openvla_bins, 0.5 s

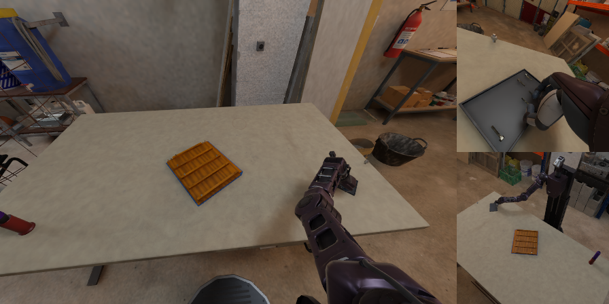R 515 147 725, 11 46 88, 93 26 -25, 6, tips 14 26 90, 15 53 92, 6 37 62, -8 34 55, -18 33 50. Base. Head -5 45. Camera 632, 0 -70 -71

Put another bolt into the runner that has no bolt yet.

129 129 135 129 130 131 18 128 128 128 128 128 128 128 128 128 128 128 128 128 128 128 128 128 128 128 128
